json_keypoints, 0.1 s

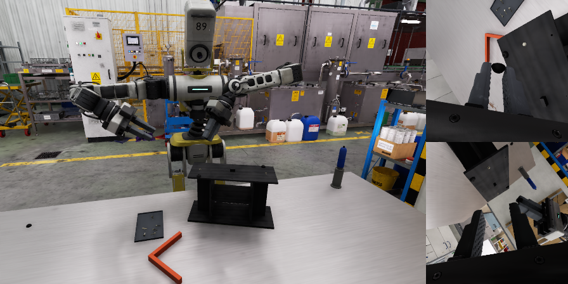R 439 -231 338, 4 83 -55, -89 28 36, 32. L 439 -28 314, 35 -53 -77, -33 70 -63, 16. Base. Camera 1197 -186 570, -92 21 -34, 22 97 1
{"right": {"points": [433.9, -330.9, 403.8, 461.6, -237.9, 328.5, 415.7, -223.4, 347.3]}, "left": {"points": [396.3, 35.8, 406.9, 432.8, -15.2, 303.0, 444.6, -40.5, 325.7]}, "base": [0.0, 0.0, 0.000]}

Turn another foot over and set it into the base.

{"right": {"points": [428.6, -362.3, 388.7, 457.7, -282.1, 300.4, 410.6, -266.2, 314.4]}, "left": {"points": [381.9, 37.9, 384.6, 428.7, 18.2, 274.7, 438.7, -9.1, 288.6]}}
